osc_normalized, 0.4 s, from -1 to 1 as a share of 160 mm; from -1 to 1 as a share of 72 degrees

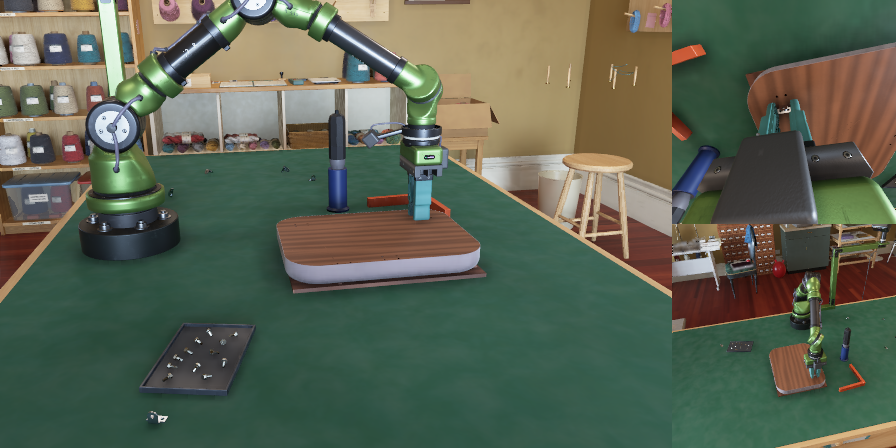R 512 -71 51, 0 0 -100, 1 -100 0, 19. Camera 200 -1078 375, 15 94 -32, 99 -16 -1

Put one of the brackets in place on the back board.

[0.000, 0.000, 0.000, 0.000, 0.000, 0.000, 0.28]
